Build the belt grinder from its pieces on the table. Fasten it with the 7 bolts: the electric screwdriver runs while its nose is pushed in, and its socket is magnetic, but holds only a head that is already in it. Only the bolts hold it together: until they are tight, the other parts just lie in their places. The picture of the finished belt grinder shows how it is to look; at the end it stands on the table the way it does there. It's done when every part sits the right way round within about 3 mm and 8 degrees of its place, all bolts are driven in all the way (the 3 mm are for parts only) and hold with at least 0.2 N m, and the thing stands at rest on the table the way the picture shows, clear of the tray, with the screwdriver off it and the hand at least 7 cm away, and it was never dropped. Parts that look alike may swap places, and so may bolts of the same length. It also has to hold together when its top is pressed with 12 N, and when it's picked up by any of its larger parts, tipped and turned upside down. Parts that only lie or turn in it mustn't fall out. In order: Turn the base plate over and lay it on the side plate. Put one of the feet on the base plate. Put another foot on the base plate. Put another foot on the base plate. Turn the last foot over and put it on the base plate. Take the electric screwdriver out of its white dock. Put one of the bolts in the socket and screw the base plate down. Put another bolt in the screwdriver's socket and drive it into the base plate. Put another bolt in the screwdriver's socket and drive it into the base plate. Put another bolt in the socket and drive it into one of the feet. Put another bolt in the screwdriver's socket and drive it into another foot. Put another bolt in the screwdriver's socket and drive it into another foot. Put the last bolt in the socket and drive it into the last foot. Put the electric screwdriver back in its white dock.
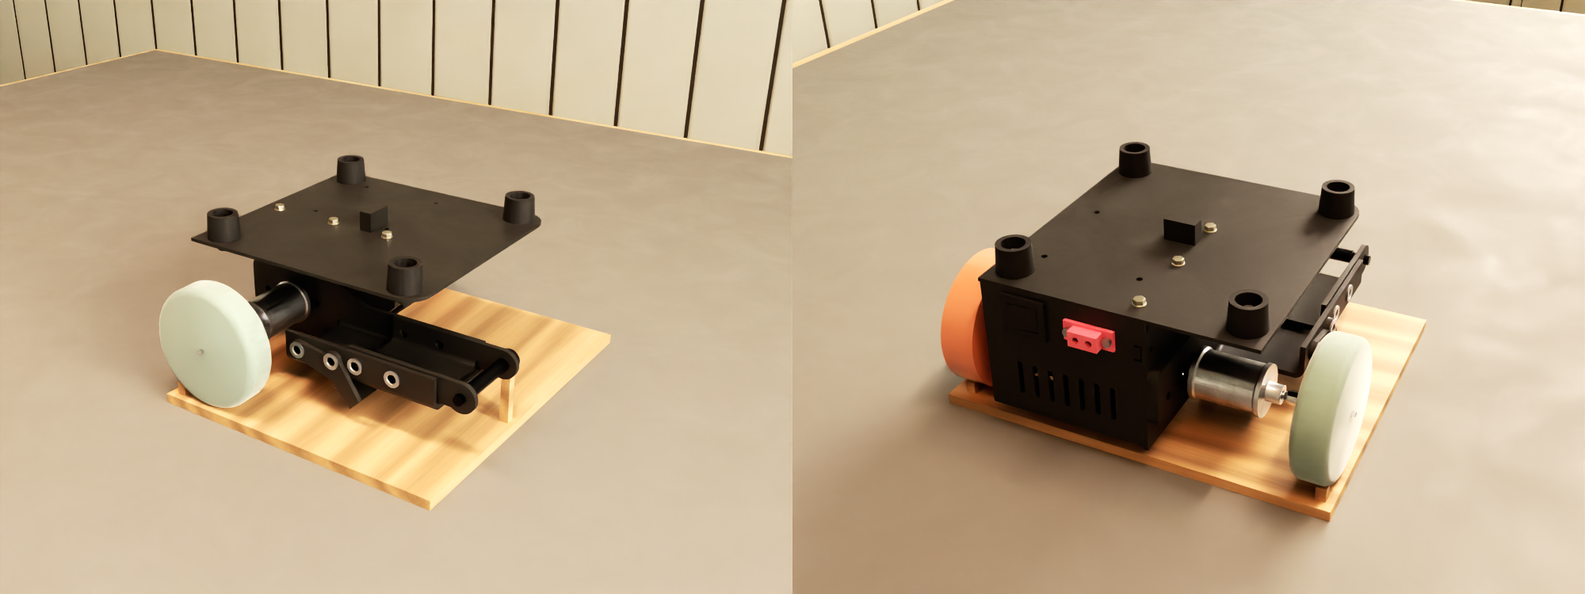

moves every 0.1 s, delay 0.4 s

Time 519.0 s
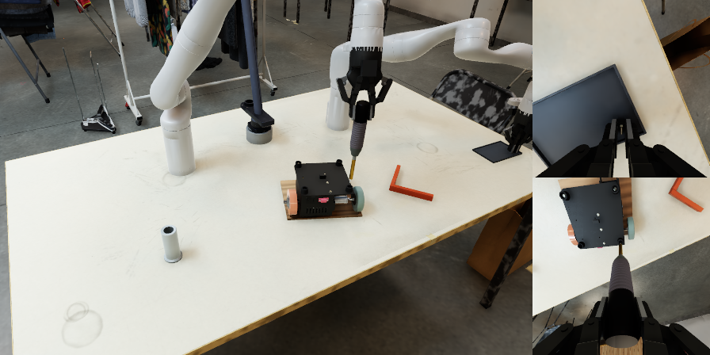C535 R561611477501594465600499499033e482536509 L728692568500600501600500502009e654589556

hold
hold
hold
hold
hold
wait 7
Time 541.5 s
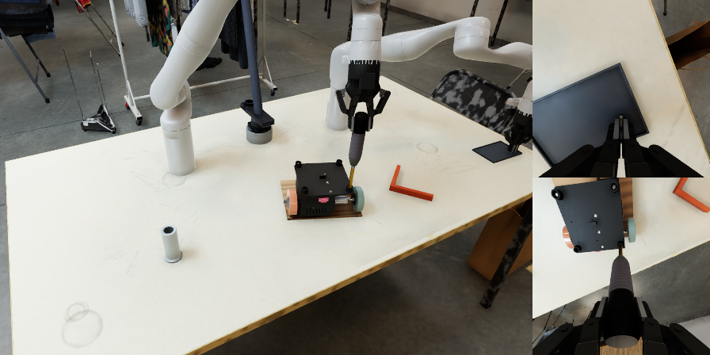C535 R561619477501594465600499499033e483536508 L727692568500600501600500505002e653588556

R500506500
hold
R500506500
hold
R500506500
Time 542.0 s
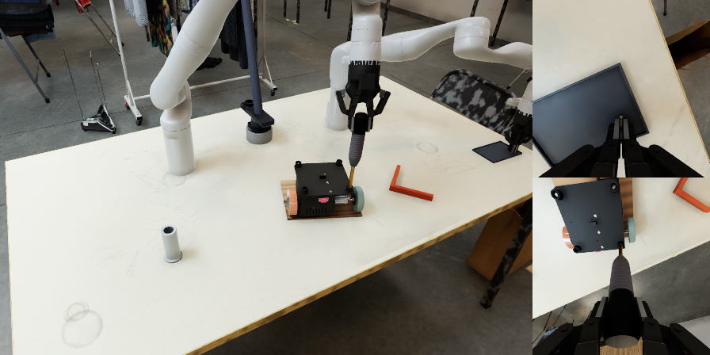C535 R561620477501594465600499499033e483536508 L727692568500600501600500505002e653588556

hold
hold
hold
hold
R500506500
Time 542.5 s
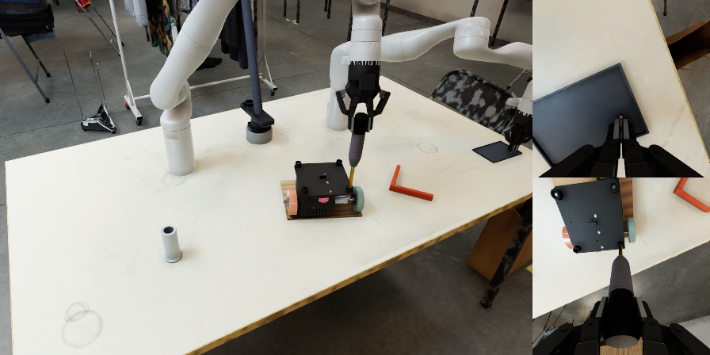C535 R561620477501594465600499499033e483536508 L727692568500600501600500505002e653588556

hold
hold
hold
hold
hold
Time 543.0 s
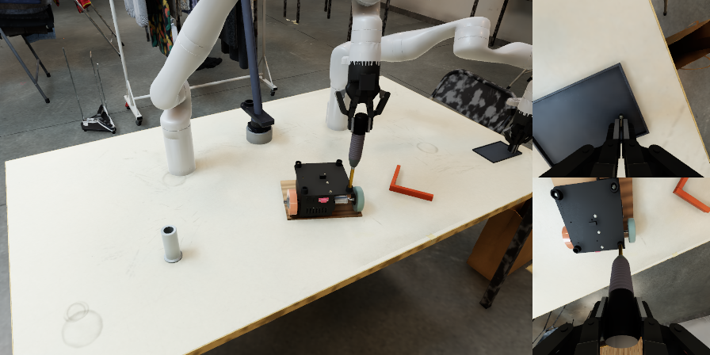C535 R561620477501594465600499499033e483536508 L727692568500600501600500505002e653588556

hold
hold
hold
hold
hold
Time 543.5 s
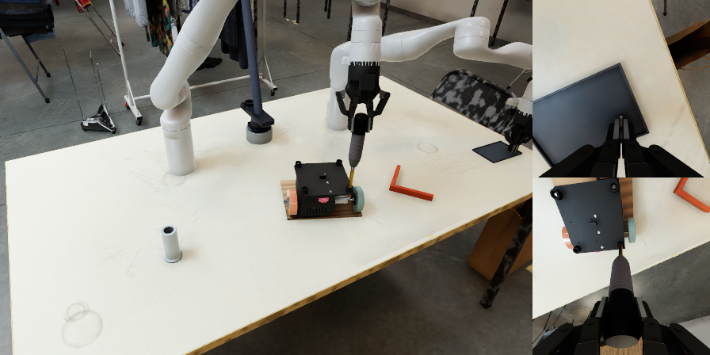C535 R561620477501594465600499499033e483536508 L727692568500600501600500505002e653588556

hold
hold
hold
R500505500
R500506500
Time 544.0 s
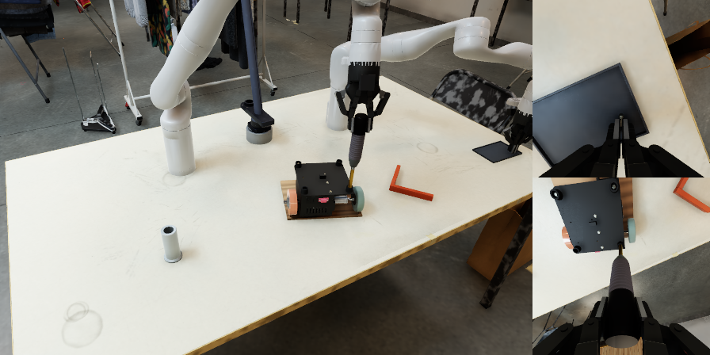C535 R561620477501594465600499499033e483536508 L727692568500600501600500505002e653588556

hold
hold
R500506500
hold
hold
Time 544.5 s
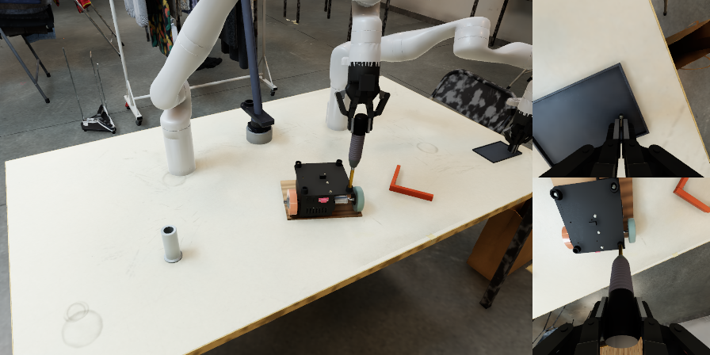C535 R561620477501594465600499499033e483536508 L727692568500600501600500505002e653588556

hold
R500506499
hold
hold
R500506500
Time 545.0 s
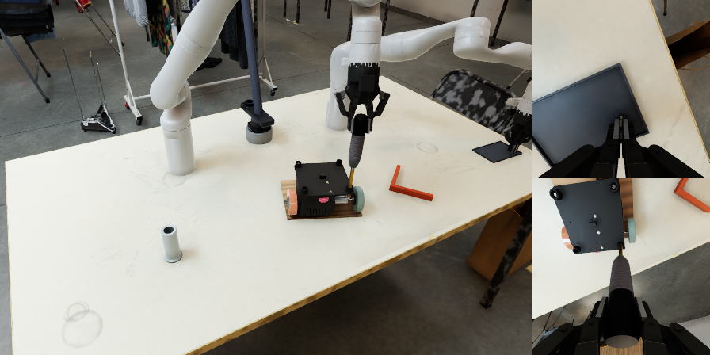C535 R561621477501594465600499499033e483536508 L727692568500600501600500505002e653588556

hold
hold
hold
hold
hold
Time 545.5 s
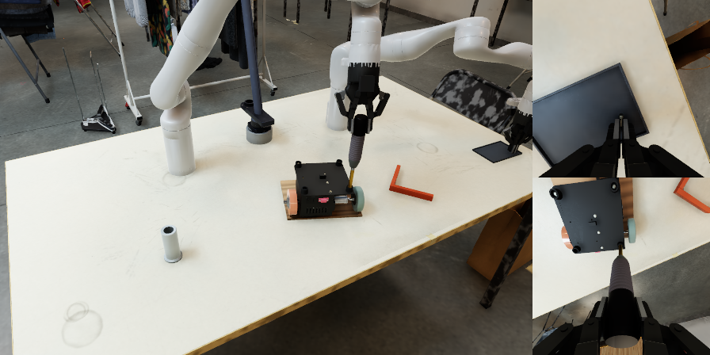C535 R561621477501594465600499499033e483536508 L727692568500600501600500505002e653588556

hold
hold
hold
hold
hold
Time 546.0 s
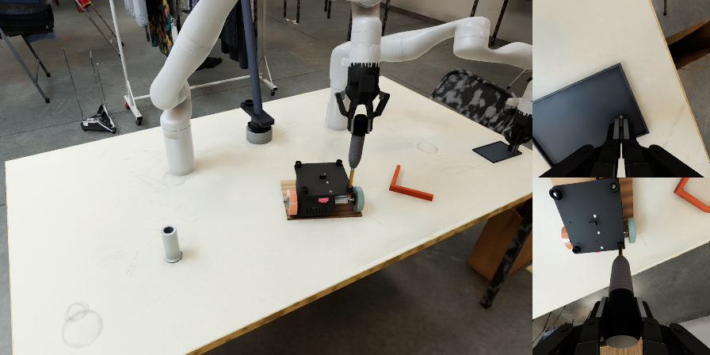C535 R561621477501594465600499499033e483536508 L727692568500600501600500505002e653588556

hold
hold
hold
hold
hold
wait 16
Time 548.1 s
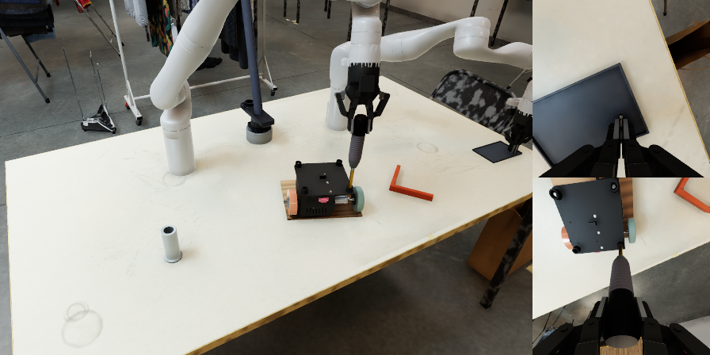C535 R561621477501594465600499499033e483536508 L727692568500600501600500505002e653588556

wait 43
R500504500 L500497500
R500502500 L500494500
R500499500 L498490499500504500500
R500495500 L493488498500508500500
R500489501 L487488496500514500500
R499483502501500499500 L484489495500519500500
R499479504502500497500 L480492495501523500500
R499485507503500496500 L479493495500525500500
R498495509505500494500 L478494494500526500500
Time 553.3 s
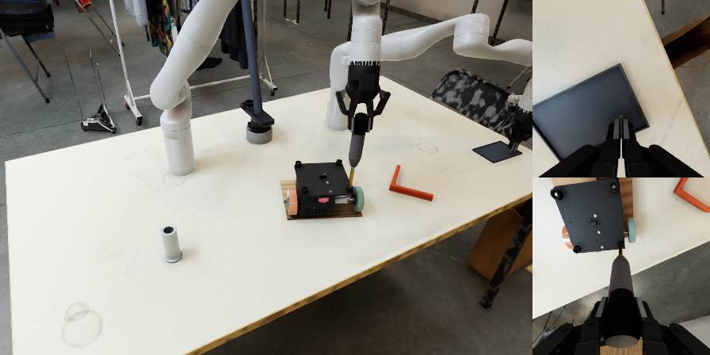C535 R561620477501594465600499499033e483536508 L726688568500600501600500499002e652585556

R497499511506500493500 L478495496501526500500
R496503513507500492500 L477494495501527500500e482482496
R496506516507500491500 L476494496500528500500
R496507515507500491500 L476494496500528500500
R496508515508500491500 L476494495500528500500
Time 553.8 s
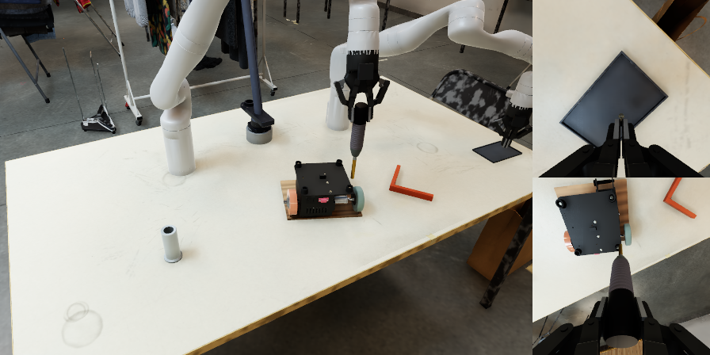C535 R560614480508595470600492499033e475532508 L715684565500600501589500455002e642572553

R497509515508500491500 L475495494500529501500
R497509515508500491500 L475495496500530501500
R498509515508500491500 L476495496500531500500e484481504
R497511515508500491500 L477494494500531500500
R498513516508500491500 L476495495501531500500
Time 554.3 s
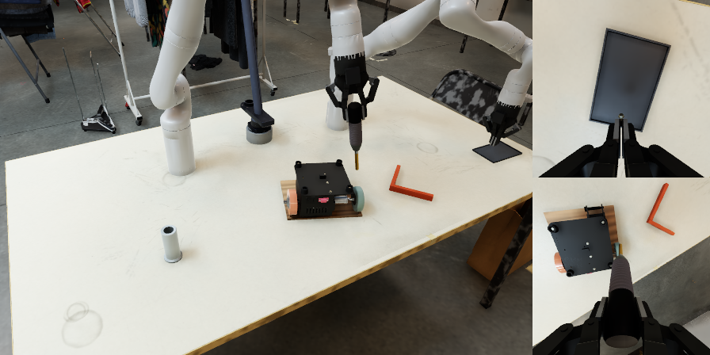C535 R558618488523596483597476497033e463527509 L702681563501600501555500417002e633561554

R498513516507500491500 L476494496500532500500
R499514516507500492500 L474495495500533500500
R499515517508500492500 L474494495500534500500
R500515517507500492500 L474494495500534500500
R501514515506500492500 L475494495500535500500
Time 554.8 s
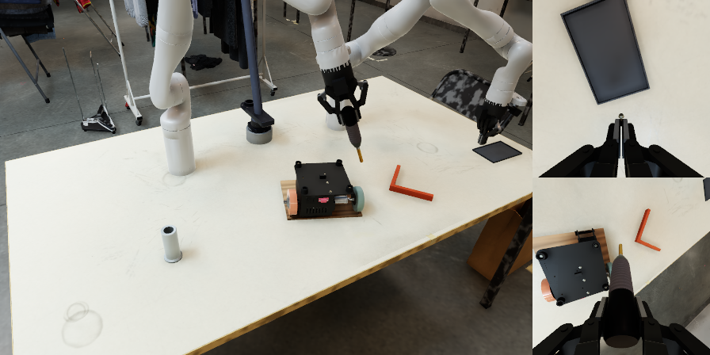C535 R557625496538592495592461493033e454524509 L689678561501600501502501400002e625551558

R503513513505500494500 L475494494500535500500
R504514511504500497500 L475493494500535500500
R506513509502499498500 L475492494500535501500e486486513
R506510506 L475493494500535501500
R505507504 L475494493500536501500
